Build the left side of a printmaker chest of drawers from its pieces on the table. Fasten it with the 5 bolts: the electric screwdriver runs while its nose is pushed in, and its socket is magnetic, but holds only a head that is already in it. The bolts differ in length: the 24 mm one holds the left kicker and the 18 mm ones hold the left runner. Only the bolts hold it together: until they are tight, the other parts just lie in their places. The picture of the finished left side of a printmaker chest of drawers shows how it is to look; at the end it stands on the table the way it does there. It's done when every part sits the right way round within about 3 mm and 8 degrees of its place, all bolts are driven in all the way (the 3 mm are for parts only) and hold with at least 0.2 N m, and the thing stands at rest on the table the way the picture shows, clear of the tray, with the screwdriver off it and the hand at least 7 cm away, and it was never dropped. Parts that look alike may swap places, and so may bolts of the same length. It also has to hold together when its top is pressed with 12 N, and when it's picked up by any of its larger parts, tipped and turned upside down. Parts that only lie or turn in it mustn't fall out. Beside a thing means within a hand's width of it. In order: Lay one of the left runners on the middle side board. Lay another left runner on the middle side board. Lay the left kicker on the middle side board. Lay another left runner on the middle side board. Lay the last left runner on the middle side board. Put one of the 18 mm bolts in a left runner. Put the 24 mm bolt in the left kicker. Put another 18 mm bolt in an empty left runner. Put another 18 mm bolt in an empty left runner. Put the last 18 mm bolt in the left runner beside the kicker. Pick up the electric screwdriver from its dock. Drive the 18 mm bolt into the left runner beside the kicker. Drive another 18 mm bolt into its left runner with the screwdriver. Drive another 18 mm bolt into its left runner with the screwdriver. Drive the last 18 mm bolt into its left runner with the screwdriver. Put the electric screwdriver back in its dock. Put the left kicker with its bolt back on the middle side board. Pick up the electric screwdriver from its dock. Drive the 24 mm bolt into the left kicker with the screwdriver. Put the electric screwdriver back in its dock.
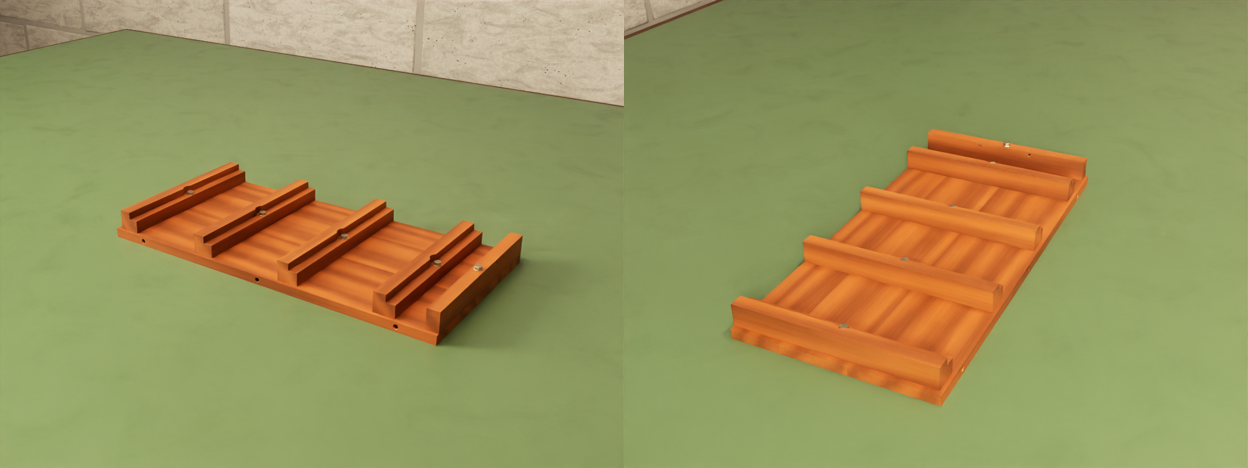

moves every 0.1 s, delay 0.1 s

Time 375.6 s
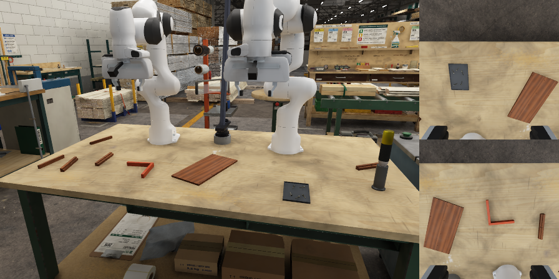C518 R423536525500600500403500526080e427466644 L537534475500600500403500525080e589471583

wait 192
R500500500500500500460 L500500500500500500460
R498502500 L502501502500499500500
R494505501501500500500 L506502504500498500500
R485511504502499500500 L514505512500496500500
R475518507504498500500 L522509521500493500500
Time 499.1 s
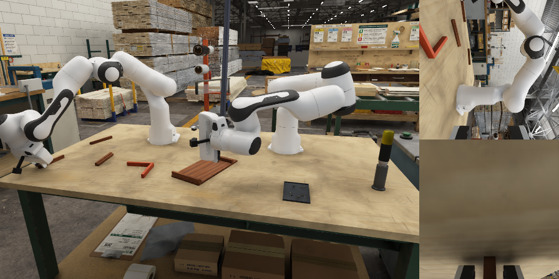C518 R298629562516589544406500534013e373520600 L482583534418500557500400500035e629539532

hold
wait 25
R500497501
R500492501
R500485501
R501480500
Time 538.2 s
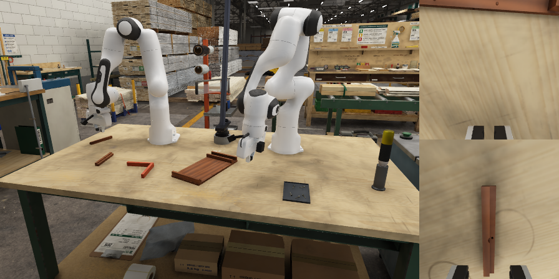C518 R334615660500600500417500556039e397472653 L545611523493600505553499585009e595473577

L542494469499497498500
L544493472498497498500
L544491473498498497500
L542491471498498497500
L539491466498497497500
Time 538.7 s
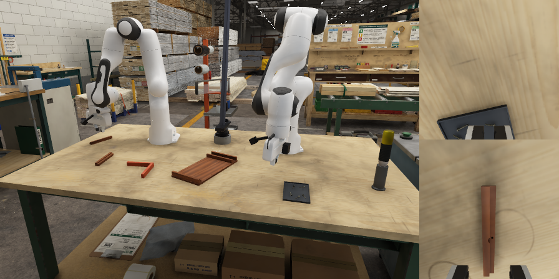C518 R334615660500600500417500556039e397472653 L568607507497600503550499587009e600472578

L535492463
L529494464499498498500
L521497471498498498500
L513499480
L506500489
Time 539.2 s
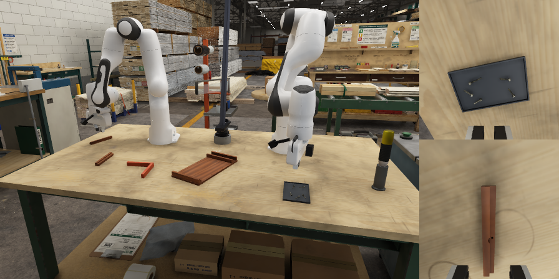C518 R334615660500600500417500556039e397472653 L581605490500600501547500588009e606475572

L502500496
hold
hold
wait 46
R500501500
R500503500
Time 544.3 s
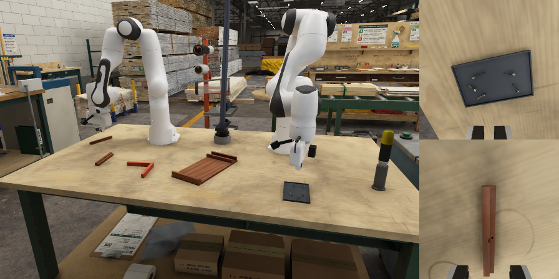C518 R334615660500600500417500556039e397472653 L582605489500600500547500588009e606475571

R500508500
R499514500
R500519500
R500521499500500501500
R500520499
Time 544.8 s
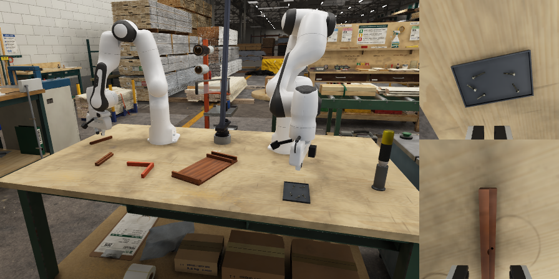C518 R333622660500600500417500556039e391474651 L582605489500600500547500588009e606475571

R500518499
R500513500
R501509500
R501505500
R501503501
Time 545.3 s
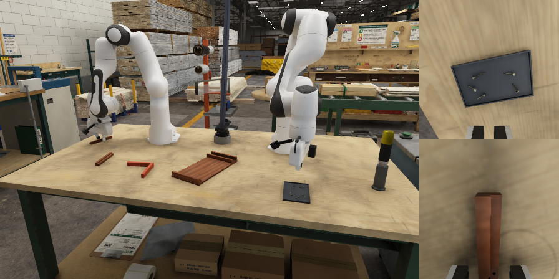C518 R334629660499600500417499556039e381480652 L582605489500600500547500588009e606475571

hold
hold
R500500500
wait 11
R500500500500500500460
hold
hold
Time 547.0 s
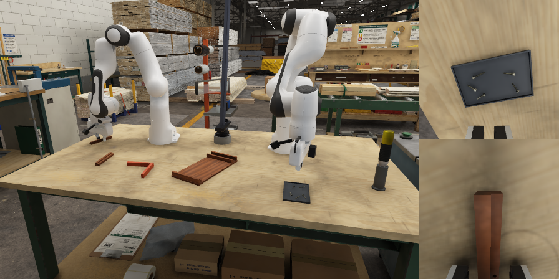C518 R334630660499600500417499556037e381480652 L582605489500600500547500588009e606475571

hold
hold
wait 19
R500498500
R500495500
R499488500
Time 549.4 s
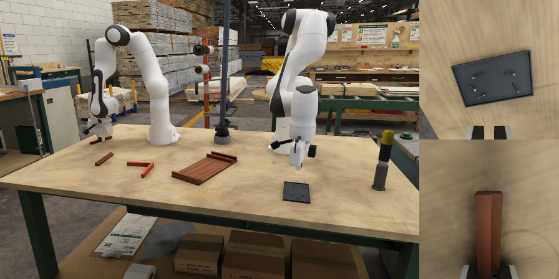C518 R334629660499600500417499556017e382479652 L582605489500600500547500588009e606475571

R500483500
R499478499500499500500
R499477496500496499500
R497480489500489499500
R495485482500481500500
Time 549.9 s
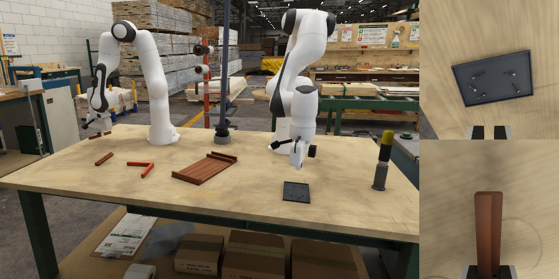C518 R333619659500600500415500553017e393473651 L582605489500600500547500588009e606475571

R495490474500472500500
R496494468500467500500
R498497461500465500500
R501498456500466500500
R505498452500467500500
